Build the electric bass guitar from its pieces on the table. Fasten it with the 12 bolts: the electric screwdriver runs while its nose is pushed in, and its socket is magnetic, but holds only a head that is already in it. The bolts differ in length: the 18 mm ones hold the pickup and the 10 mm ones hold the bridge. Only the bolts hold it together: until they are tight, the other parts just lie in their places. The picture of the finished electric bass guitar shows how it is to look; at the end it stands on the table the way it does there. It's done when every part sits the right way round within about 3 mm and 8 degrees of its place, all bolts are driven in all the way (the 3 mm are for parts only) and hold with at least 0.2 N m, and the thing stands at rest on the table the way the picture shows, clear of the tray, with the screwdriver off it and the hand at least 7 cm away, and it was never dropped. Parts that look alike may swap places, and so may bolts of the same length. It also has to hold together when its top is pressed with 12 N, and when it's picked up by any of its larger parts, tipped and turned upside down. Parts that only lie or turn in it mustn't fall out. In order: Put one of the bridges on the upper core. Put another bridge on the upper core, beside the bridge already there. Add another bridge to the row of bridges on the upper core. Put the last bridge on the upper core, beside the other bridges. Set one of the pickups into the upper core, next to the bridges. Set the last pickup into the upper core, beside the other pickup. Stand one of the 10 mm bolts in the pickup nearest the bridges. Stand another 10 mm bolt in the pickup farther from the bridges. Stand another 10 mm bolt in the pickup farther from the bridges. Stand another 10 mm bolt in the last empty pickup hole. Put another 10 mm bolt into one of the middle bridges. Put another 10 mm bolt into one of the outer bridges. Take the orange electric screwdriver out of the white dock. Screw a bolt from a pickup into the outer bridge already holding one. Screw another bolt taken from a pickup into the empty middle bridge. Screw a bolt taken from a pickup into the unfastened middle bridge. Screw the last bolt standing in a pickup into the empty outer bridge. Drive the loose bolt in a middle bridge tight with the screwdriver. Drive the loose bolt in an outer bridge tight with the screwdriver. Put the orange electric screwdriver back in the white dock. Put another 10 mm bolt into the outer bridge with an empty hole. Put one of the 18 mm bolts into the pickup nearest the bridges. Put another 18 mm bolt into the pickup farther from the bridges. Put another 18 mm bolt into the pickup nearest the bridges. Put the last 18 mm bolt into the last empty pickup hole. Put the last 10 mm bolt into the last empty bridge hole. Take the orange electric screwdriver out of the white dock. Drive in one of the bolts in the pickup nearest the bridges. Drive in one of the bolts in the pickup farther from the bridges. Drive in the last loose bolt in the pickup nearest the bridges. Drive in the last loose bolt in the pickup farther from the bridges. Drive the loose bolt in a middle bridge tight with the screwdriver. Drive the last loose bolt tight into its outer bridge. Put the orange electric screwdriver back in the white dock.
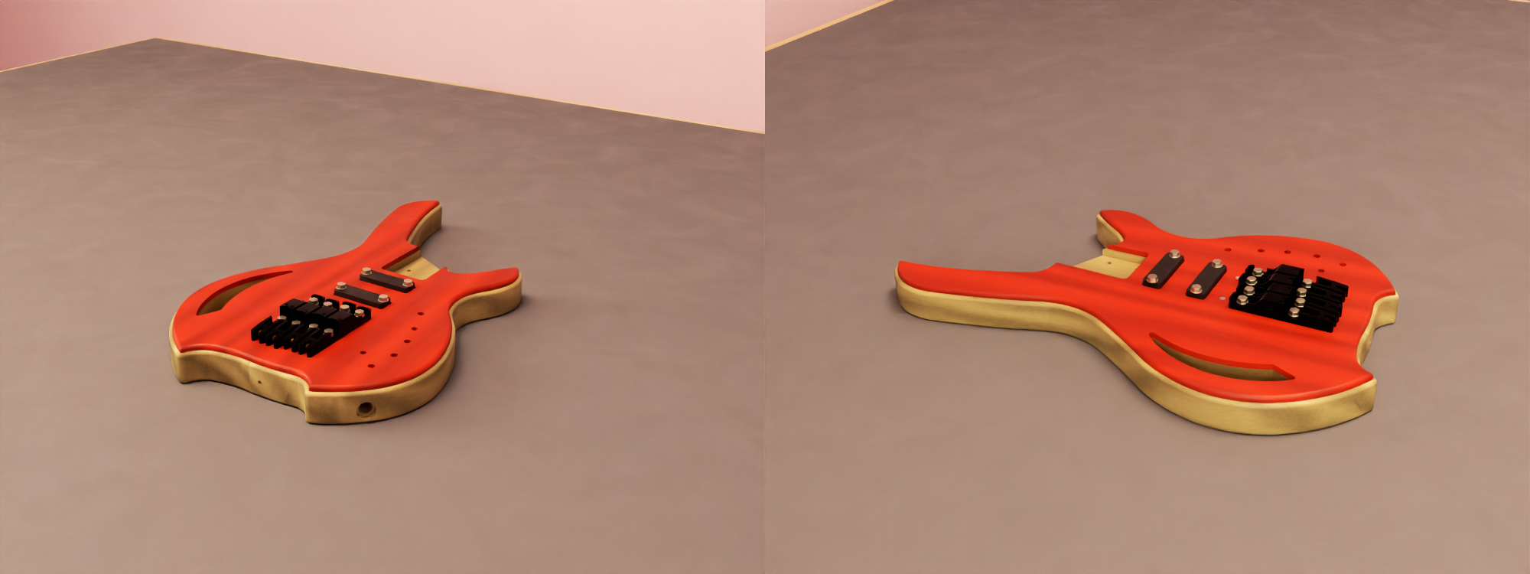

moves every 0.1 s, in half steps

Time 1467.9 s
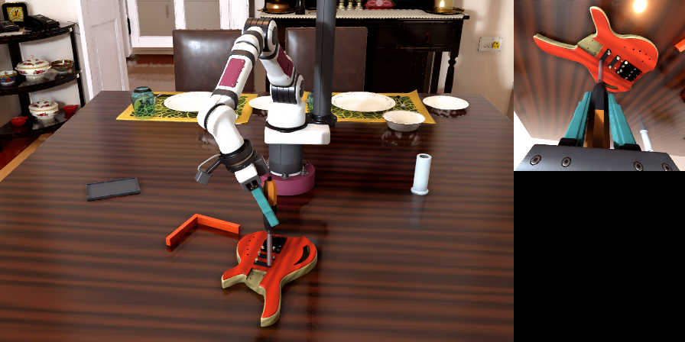C525 R505642493541591507486499599027

R500486500
R500484500500502500500
R500484500500504500500
R500486500500504500500
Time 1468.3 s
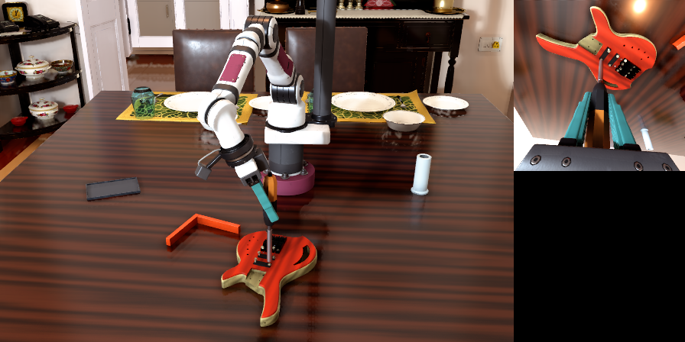C525 R505639493541591506487499599027

R500488500500504498500
hold
hold
hold
hold
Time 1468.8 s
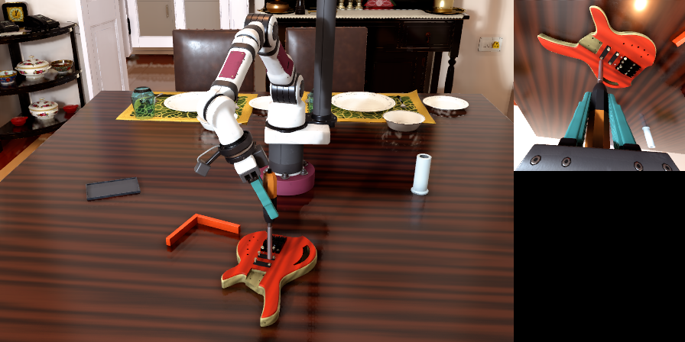C525 R505638493541591505489499599027

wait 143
R497496505
R493494509
R489494520
R482494529
